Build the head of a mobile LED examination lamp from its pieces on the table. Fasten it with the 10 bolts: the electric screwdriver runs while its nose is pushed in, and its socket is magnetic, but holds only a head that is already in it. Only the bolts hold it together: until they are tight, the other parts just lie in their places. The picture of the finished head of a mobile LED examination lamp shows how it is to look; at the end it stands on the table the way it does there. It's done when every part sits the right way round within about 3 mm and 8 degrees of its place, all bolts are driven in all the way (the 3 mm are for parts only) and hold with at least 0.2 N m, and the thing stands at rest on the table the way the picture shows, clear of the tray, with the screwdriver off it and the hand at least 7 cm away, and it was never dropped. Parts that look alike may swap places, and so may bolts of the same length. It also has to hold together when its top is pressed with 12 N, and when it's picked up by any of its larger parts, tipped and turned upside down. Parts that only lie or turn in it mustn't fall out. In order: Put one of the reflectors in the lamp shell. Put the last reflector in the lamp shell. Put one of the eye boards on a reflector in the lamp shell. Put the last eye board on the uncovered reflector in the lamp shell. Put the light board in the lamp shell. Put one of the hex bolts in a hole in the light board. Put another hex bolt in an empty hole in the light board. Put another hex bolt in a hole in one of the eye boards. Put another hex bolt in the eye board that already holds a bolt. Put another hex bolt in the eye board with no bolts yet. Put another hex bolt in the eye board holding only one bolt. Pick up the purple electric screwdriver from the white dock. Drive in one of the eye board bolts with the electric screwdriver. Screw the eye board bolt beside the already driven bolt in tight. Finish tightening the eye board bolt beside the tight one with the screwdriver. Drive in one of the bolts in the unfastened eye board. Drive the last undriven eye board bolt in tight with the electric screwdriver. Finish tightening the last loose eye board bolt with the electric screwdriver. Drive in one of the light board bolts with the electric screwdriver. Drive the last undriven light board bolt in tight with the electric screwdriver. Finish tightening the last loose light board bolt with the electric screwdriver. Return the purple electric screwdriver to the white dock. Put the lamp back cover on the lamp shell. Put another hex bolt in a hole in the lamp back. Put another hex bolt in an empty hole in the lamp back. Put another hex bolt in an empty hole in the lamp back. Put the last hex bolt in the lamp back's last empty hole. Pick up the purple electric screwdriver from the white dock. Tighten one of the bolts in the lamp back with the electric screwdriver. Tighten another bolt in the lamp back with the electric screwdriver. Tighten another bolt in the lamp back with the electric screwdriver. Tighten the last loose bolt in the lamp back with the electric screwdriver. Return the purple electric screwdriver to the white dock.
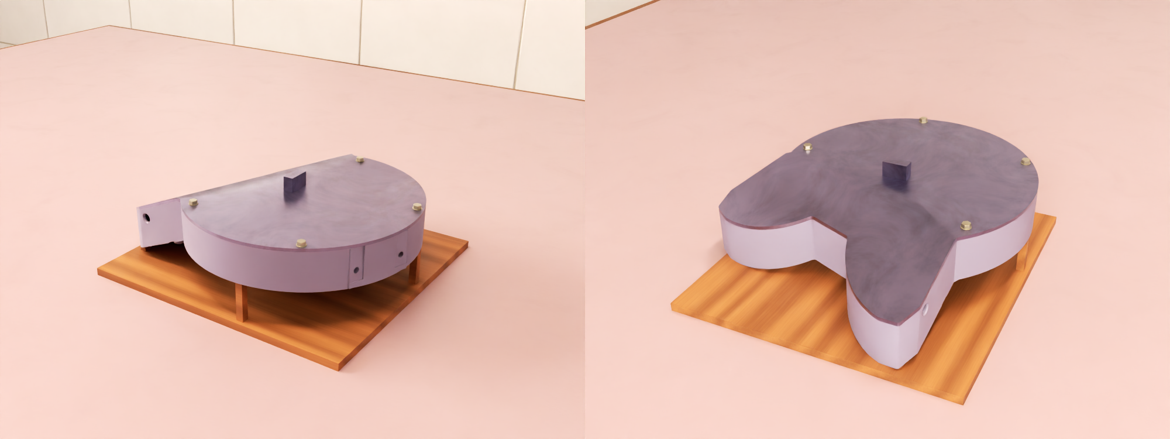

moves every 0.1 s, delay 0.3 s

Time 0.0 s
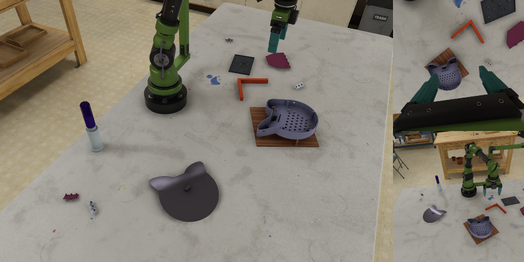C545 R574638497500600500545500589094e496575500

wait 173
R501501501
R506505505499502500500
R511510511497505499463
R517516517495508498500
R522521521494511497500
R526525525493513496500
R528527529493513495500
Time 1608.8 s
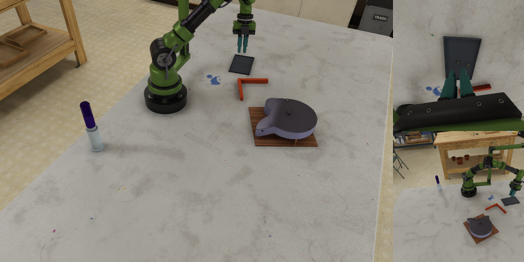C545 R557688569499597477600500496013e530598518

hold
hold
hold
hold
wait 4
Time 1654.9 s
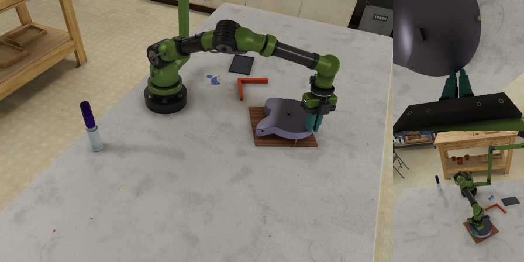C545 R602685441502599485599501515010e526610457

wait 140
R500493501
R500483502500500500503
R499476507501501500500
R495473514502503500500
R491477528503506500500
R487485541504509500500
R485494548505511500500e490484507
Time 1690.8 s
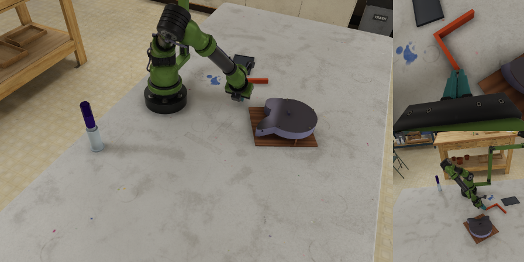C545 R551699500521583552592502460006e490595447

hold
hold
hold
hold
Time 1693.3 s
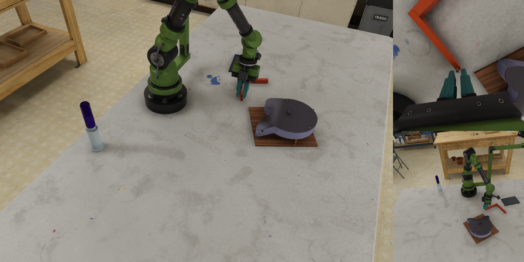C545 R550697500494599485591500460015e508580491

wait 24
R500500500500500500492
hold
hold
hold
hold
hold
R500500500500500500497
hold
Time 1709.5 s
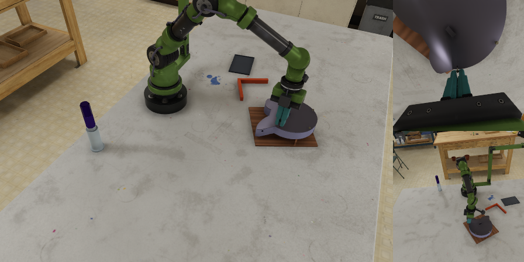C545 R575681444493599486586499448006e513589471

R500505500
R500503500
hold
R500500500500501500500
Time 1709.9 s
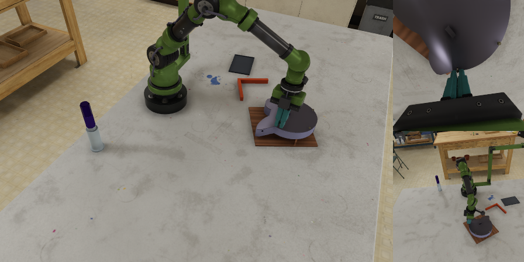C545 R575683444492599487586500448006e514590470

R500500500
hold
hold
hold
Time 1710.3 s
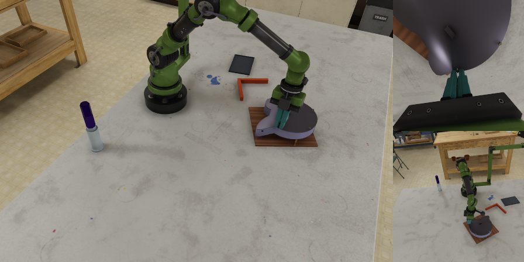C545 R575684444492599487585500448006e514590470

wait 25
R500500500501500501500
hold
R500500499
hold
hold
hold
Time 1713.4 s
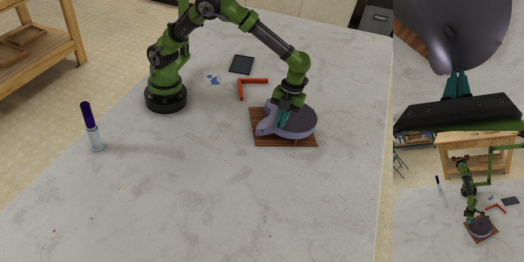C545 R575684444491599487585501448006e514590470

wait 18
R500501500
R500503500
R499503500
R500503500
hold
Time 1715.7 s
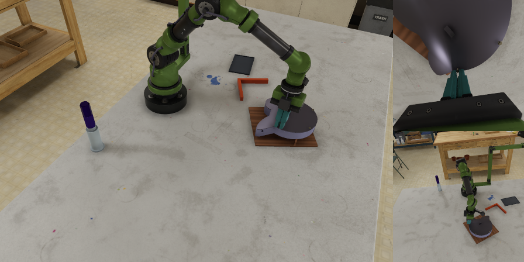C545 R575684444491599487585501448006e514590470

hold
hold
hold
hold
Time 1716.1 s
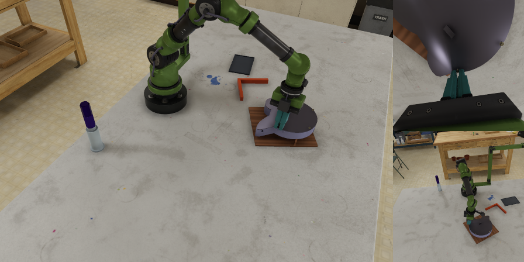C545 R575685444491599488585501448006e515591469

hold
hold
hold
hold
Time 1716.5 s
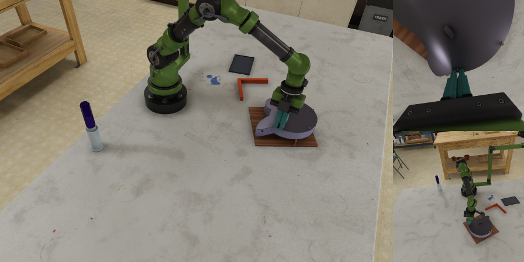C545 R575685444491599487585501448006e515591469

hold
hold
hold
hold
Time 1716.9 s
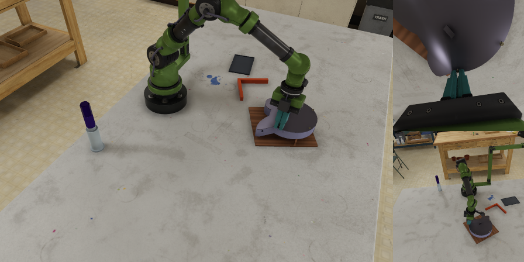C545 R575685444491599487585501448006e515591469

hold
hold
hold
hold
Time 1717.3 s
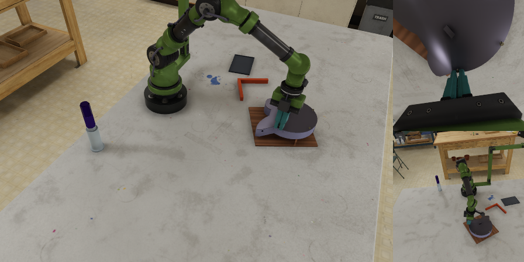C545 R575685444491599487585501448006e515591469

hold
hold
hold
hold
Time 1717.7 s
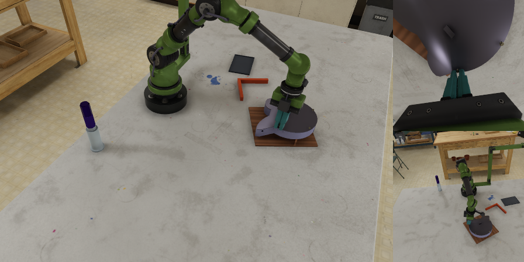C545 R575685444491599487585501448006e515591469

hold
hold
hold
hold
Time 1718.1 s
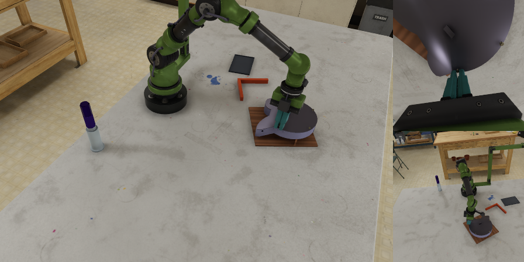C545 R575685444491599487585501448006e515591469

hold
hold
hold
hold
hold
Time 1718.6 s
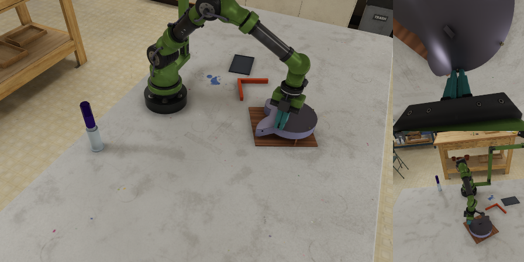C545 R575685444491599487585501448006e515591469

hold
hold
R499500500500500500504
hold
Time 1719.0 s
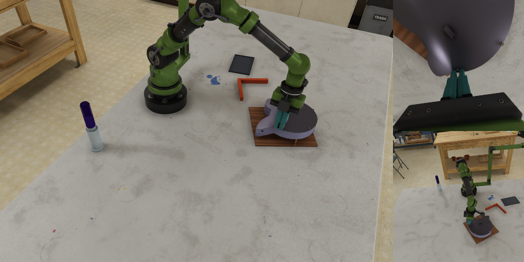C545 R575685444491599487585501448006e515591469

R500500500
hold
hold
hold
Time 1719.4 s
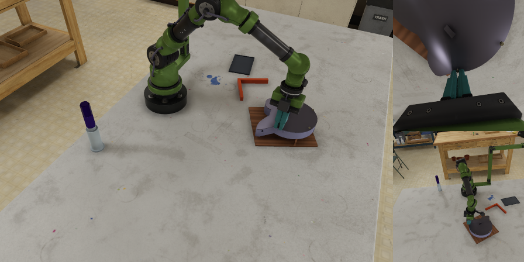C545 R575685444491599487585501448006e515591469

hold
hold
hold
hold
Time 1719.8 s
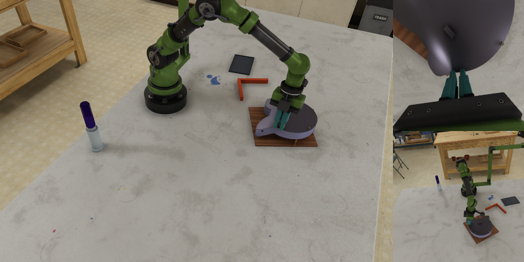C545 R575685444491599487585501448010e515591469

hold
hold
hold
hold
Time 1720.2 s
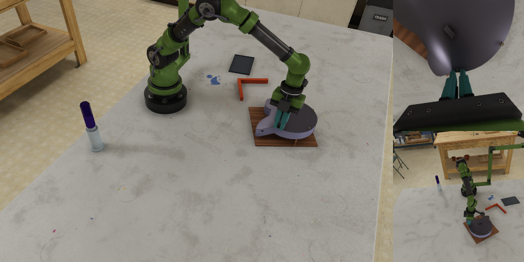C545 R575685444491599487585501448010e515591469

hold
hold
hold
hold
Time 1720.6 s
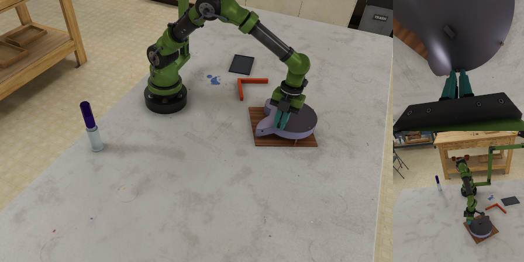C545 R575685444491599487585501448010e515591469

hold
hold
hold
hold
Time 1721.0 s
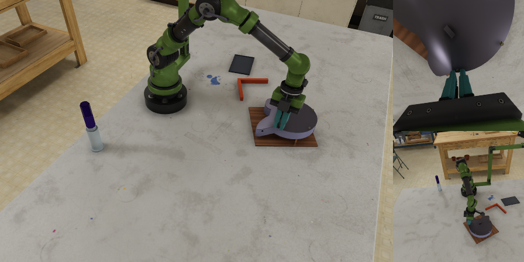C545 R575685444491599487585501448010e515591469

hold
hold
hold
hold
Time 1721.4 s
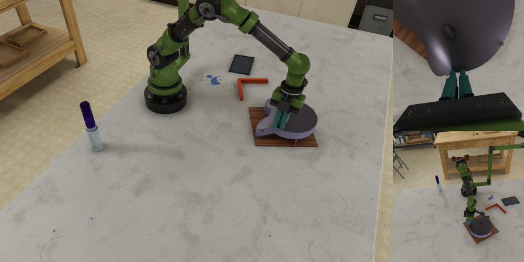C545 R575685444491599487585501448010e515591469

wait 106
R500498500
R499489500
R497479500500500500540
R491472499501502500540e484488504
R482469498502504499540
R468473498502505499538
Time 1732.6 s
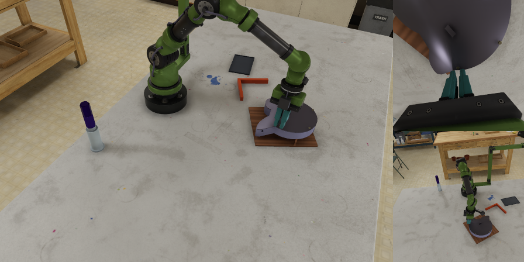C545 R575682444491599487585501448010e514590470

R456479497503507499500
R451484494503509498500
R450488492503509498500
R450491489503508498500
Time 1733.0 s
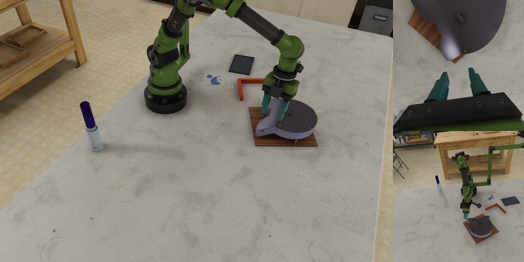C545 R564670443492599490582501443050e504583474

R449492487503508499500
R450493484502508499500
R451494482502508499500
R451493481501508499500
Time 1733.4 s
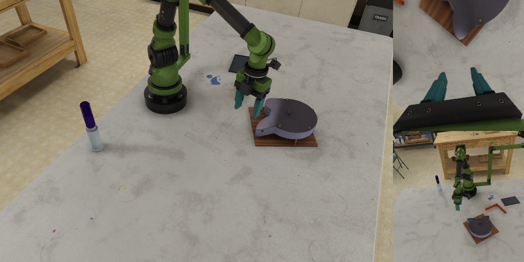C545 R542665439495600496574501432056e489575483

R451492481501508499500
R452492481501507499500
R451493482501507500500
R451493483500508500500
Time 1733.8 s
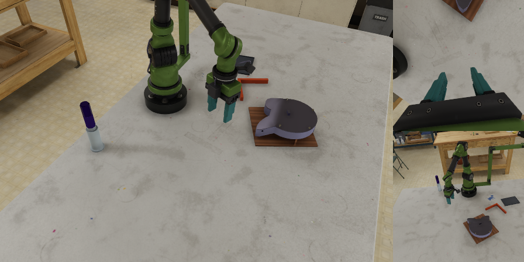C545 R520661432497600498565500424056e481573490

R451492484500508500500
R451492486500508500500
R451491489500508500500
R451490493500508500500
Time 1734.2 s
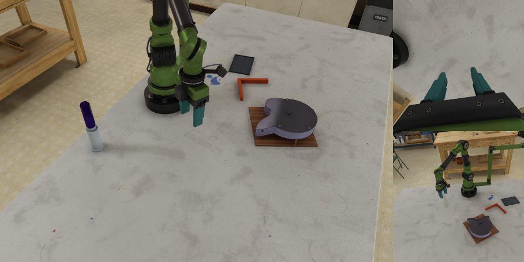C545 R498658424499600499556500417056e478572493

R450490497500509501500
R449489500500510501500
R449489504500510500500
R448490509500509500500
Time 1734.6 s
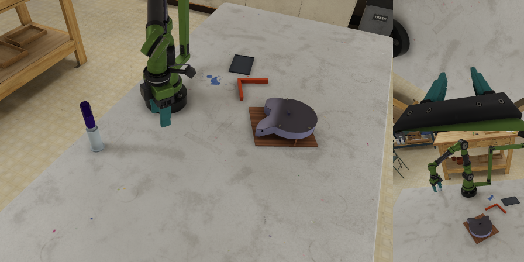C545 R476654420499600500545500411056e476572494

R448491512500509500500
R451490514500510500500
R452490516500510500500
R453491518500510500500
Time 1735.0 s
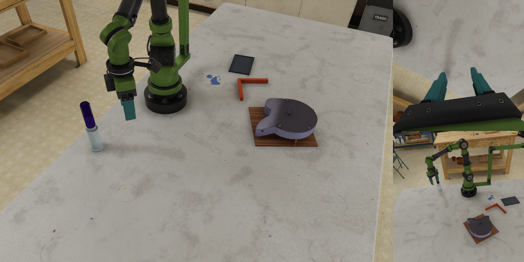C545 R453649423499600500531500405056e474572496

R455495519500509500500
R460504519500508500500
R466513516500507500500
R479522510500505501500e502501485
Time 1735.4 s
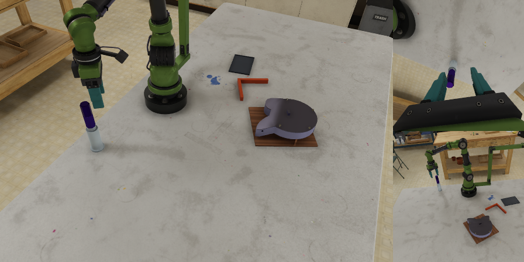C545 R432645431500600499516499401056e472572496

R490526505
R497525502
R499518502
R500509500500500500500
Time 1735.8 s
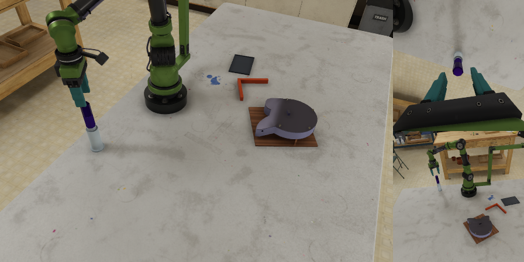C545 R421650436501600499508499400056e471573492

hold
hold
hold
hold
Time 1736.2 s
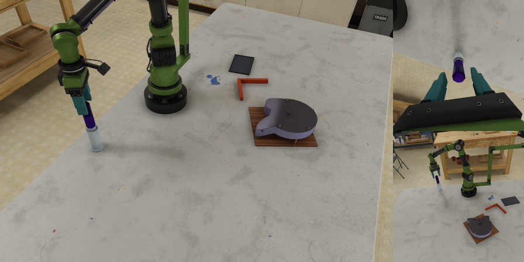C545 R420659437500600499508499400056e472573488

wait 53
R500505500500501500500
R500512500
R500519500500501500500
R499524499500501500500
R499523499
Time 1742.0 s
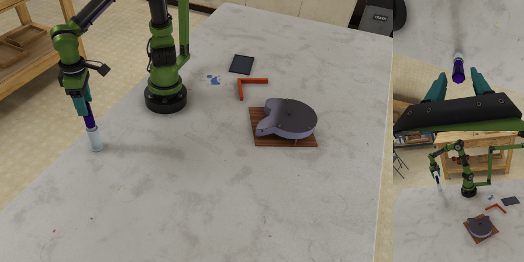C545 R420660437500600500507500400056e472573487

R500520500
R500515501
R501511501e503503490
R501506500
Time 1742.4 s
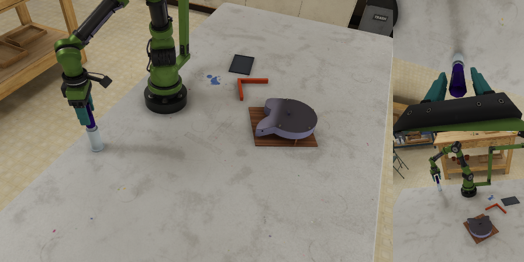C545 R420669437500600500506500400056e473575480

R501502500500500500500
hold
R500500500
R500500500500500500460
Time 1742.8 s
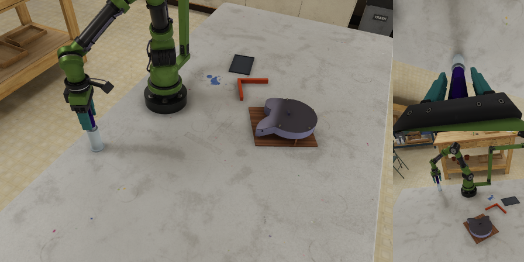C545 R420674437500600499506499400056e474576476

R500500500500500500460
R500500500500500500460
R500500500500500500460
R500500500500500500466
hold
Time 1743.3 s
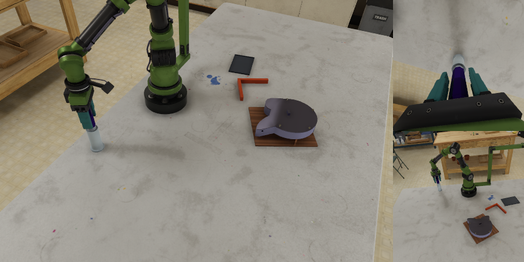C545 R420674437500600500506500400041e474576476

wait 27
R500495500
R500486500
R500475500
R499465500
